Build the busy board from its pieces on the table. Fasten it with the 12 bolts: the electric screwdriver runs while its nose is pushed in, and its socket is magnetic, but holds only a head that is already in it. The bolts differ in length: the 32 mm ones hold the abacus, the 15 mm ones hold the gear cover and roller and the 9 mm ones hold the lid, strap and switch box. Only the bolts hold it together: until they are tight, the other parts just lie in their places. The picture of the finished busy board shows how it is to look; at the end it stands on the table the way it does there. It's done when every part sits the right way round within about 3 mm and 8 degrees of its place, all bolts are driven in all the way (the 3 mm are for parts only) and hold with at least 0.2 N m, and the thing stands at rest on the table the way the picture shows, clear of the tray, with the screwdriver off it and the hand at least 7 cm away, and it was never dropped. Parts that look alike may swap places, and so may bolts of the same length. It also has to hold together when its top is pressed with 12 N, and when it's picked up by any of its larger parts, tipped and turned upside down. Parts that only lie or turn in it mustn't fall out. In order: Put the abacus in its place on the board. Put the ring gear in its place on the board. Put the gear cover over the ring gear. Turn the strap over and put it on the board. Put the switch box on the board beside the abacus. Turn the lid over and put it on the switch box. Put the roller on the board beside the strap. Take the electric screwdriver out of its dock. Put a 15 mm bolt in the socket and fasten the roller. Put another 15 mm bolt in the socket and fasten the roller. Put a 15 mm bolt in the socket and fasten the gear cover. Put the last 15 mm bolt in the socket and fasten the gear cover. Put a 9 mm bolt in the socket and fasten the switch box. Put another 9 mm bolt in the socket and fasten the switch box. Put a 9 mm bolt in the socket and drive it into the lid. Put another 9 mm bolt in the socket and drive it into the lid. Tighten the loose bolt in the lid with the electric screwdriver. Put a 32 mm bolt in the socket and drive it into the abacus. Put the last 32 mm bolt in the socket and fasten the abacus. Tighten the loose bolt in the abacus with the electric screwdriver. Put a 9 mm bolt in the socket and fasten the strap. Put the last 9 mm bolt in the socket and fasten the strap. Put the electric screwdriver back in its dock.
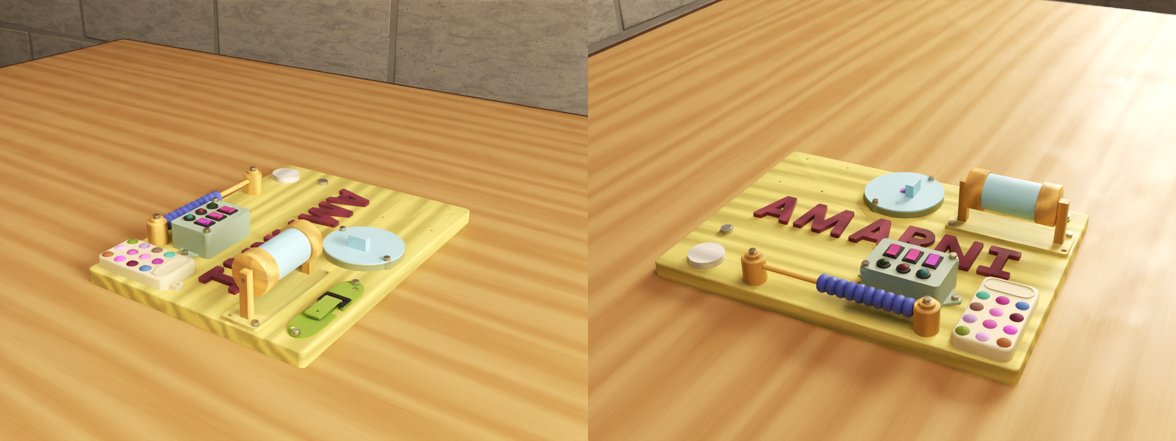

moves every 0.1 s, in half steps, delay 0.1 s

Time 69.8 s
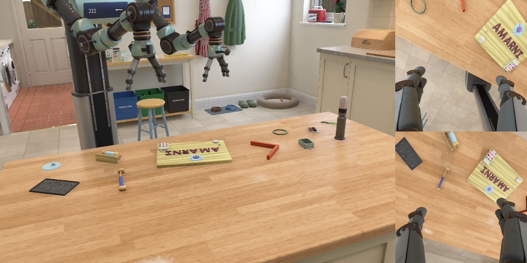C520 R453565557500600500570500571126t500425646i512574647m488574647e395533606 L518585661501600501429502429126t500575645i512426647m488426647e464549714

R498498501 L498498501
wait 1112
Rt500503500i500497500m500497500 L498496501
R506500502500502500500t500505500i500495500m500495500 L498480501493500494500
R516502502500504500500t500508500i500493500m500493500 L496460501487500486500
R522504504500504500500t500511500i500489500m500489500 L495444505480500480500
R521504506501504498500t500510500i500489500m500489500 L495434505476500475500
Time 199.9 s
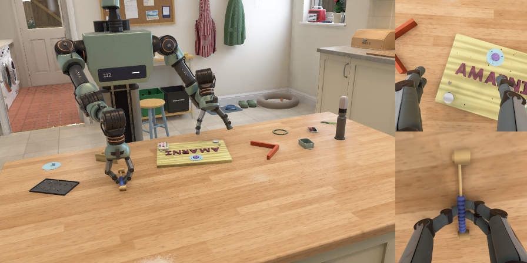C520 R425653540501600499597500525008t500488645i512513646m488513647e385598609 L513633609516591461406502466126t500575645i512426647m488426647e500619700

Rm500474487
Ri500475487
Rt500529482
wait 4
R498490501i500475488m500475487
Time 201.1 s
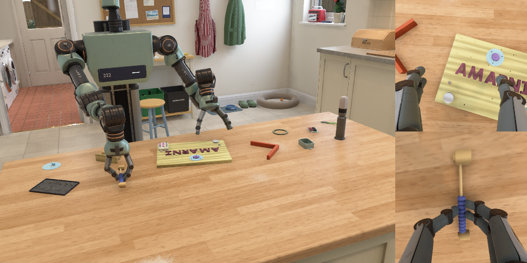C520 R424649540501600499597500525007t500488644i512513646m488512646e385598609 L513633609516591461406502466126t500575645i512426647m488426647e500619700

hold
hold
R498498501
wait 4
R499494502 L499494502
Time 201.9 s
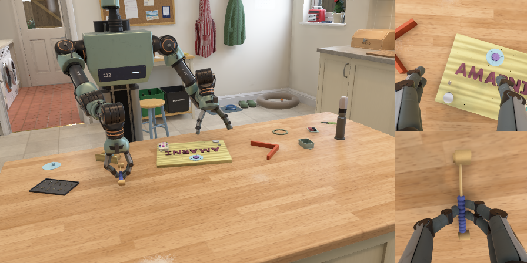C520 R424647540501600499597500525007t500488644i512513646m488512646e385598609 L513633609516591461406502466126t500575645i512426647m488426647e500619700

R499486502e500486500 L499486502e499488498
R498472501e500470500 L498472501e496474499
R497460503e500458500 L498460501e496462499
R497452503e501450498 L497452503e497454497
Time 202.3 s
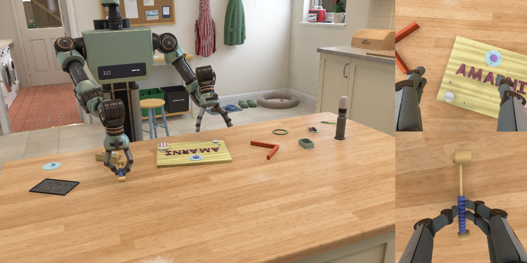C520 R425643540501600499597500525007t500488644i512513646m488512646e385595609 L513629609516591461406502466126t500575645i512426647m488426647e500616700

R498444501e501442498 L498444501e497446497
R498438501e501432498 L498436501e497438497
R498432501e500424500 L499430502e494428498
R498428501498500499500e498416501 L499428502e489420501
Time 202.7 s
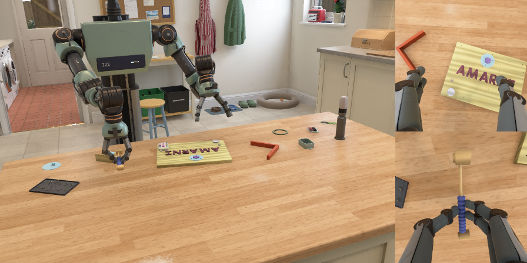C520 R425630540500600500597500525007t500488644i512513646m488512646e385584609 L513616609516591461406502466126t500575645i512426647m488426647e501606700

R498428501e497410503 L498430501e484414504
R497432503e495406505 L498432499e478412506
R497438505e494404507 L498436499e473410509
R495448505e494408509 L498446501e467414514
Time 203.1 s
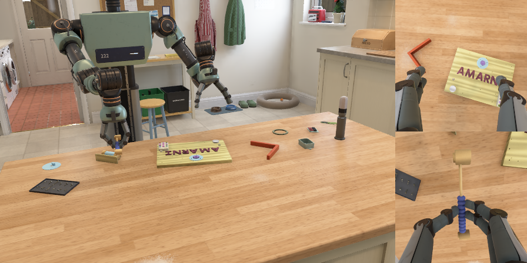C520 R425615539500600500597500525007t500488644i512513646m488512646e386573608 L513601609516590460406502466126t500575645i512426647m488426647e504594698

R495456505e492414508 L498456501e465420515
R495468505e491424510 L498466499e465430515
R497482505e492438508 L498478499e465444514
Re494454507 Le470460513
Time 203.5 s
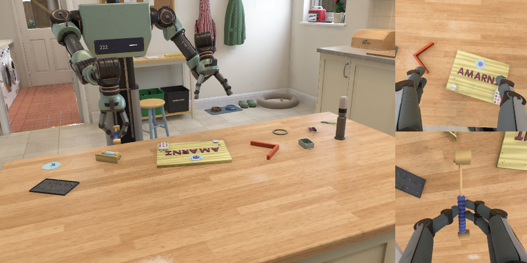C520 R425607539500600500597500525007t500488644i512513646m488512646e386563608 L513593609516590461406502466126t500575645i512426647m488426647e503584698

R495498503e495472505 Le477476508
hold
hold
hold
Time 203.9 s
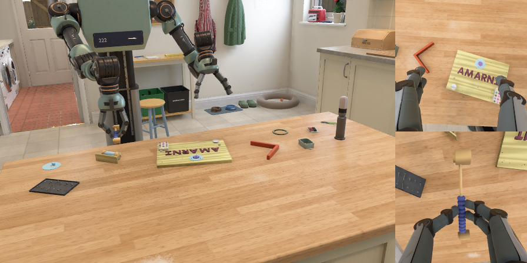C520 R424607540501600499597500525007t500488644i512513646m488512646e385557609 L513593609516591461406502466126t500575645i512426647m488426647e500579700

hold
hold
hold
hold
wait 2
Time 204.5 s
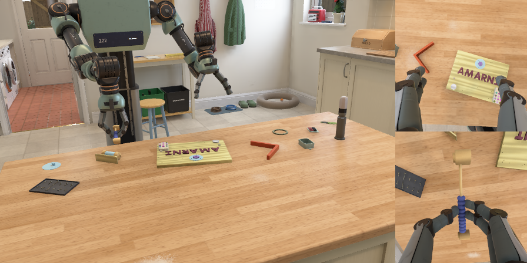C520 R424607540500600499597500525007t500488644i512513646m488512646e385558609 L513593609516591461406502466126t500575645i512426647m488426647e500579700

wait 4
Lt500498500i500502500m500502500
R500500506502514499500 L486502496500500506500t500496501i500503501m500503501
R503502513505532495500 L470508488503500513500t500487504i500510503m500510503
R506504518508546492500 L450514476506502524500t500477505i500518504m500518504
R507508520511554490500 L432520467508502533500t500468505i500525505m500525505
